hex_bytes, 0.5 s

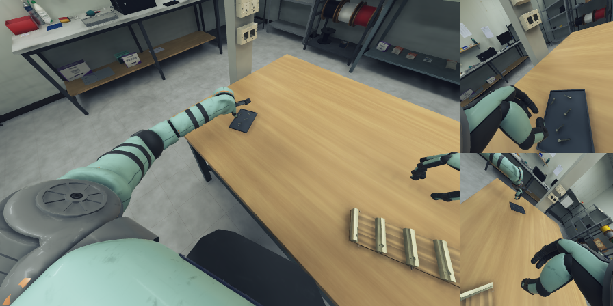R 382 328 129, 0 100 0, -17 0 99, 30, tips 13 18 104, 18 60 105, 4 61 105. L -8 517 575, 30 95 9, 29 0 -96, 4, tips 15 -27 91, 15 -51 92, 5 -36 62. Base. Head 26 48. Camera 580, -5 82 57, 100 6 0

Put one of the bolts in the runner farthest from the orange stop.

7F97FB802800800800A128008008008008008008008008009567FD9308868724BEF54800800800800800800800800800800800800800800
